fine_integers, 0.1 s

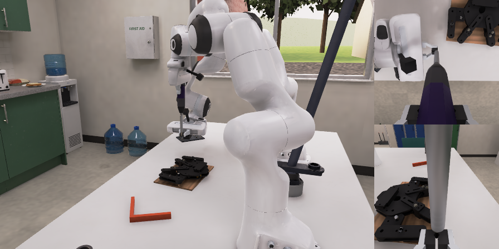R 503 -190 123, 0 99 -17, 100 0 0, 3. L 504 -179 339, 1 0 -100, 0 100 0, 34. Camera 17 1080 545, 33 -91 -26, -94 -34 -1
50291,-19007,12294,-13382,-13343,-11247,265,50398,-17949,33878,-37,31335,-77,3361

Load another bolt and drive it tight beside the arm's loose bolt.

50309,-19028,12479,-13356,-13323,-11261,0,50360,-17923,33542,-15,31351,-29,2392
